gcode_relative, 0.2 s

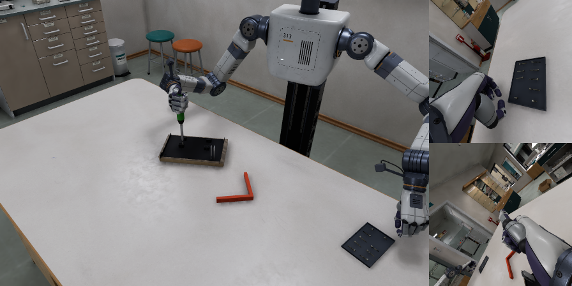R 524 -247 267, 3 100 -1, 100 -3 1, 0, tips 54 100 78, 22 36 68, 6 34 71, -11 38 76, -29 47 79. L 553 522 46, 0 0 -100, -95 -31 0, 1, tips 18 -35 106, 18 -59 108, 6 -44 74, -10 -40 66, -21 -39 60. Base. Camera 1403 373 856, -69 -41 -59, -51 86 0

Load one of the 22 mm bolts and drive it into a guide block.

T1 G91 G1 X-1.3 Y-0.2 Z-0.2
T2 G91 G1 X0.0 Y0.0 Z0.0 A0.0 B0.0 C0.0 S0.6
